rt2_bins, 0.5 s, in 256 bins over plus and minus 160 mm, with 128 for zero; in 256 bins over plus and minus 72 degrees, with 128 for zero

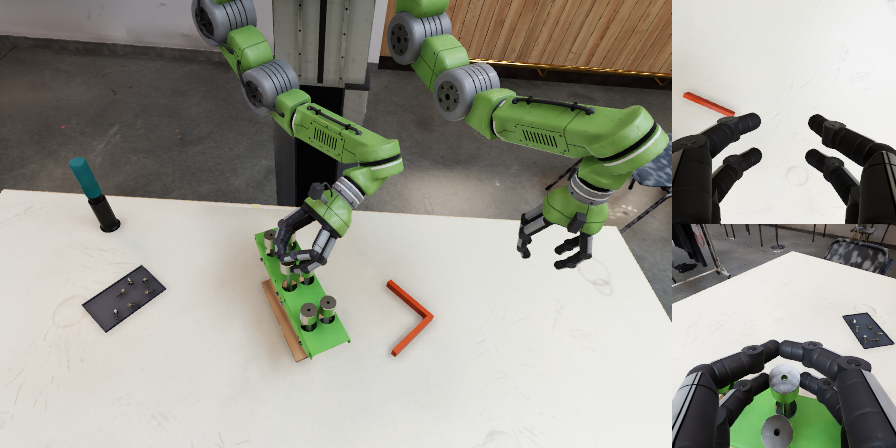R 523 -34 984, 58 -65 -49, -74 -67 0, 0, tips 18 -9 142, 18 3 140, -18 20 146, -18 -20 146. L 499 442 1018, 0 0 -100, 35 94 0, 42, tips 18 29 147, 18 -29 147, -18 -29 146, -18 29 147. Base. Camera 970 25 1591, -66 4 -75, -2 100 7

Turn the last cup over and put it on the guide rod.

0 127 129 118 128 128 128 255 128 128 128 128 128 128 128 128 128 128 128 128 128 128 128 128 128 128 171 128 128 128 128 128 128 128 128 128 128 128 128 128 128 128
